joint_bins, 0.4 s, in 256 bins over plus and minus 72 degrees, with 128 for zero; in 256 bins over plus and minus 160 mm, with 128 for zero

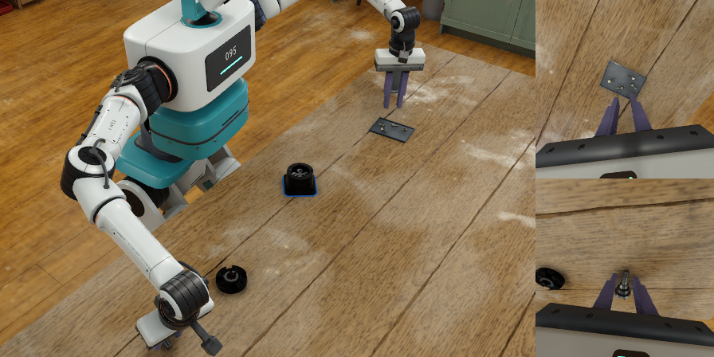R joints 107 69 -126 57 -71 101 6, 350 -583 29, -39 16 -91, -38 -93 0, 35. L joints 119 60 -124 97 -77 80 -27, 466 361 73, 0 1 -100, -86 -50 -1, 26. Torso joints 239. Base. Camera 850 -1059 982, -38 67 -64, 87 49 0

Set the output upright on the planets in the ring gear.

125 128 128 127 129 126 128 70 128 128 128 128 128 128 128 52 128 128 128 128
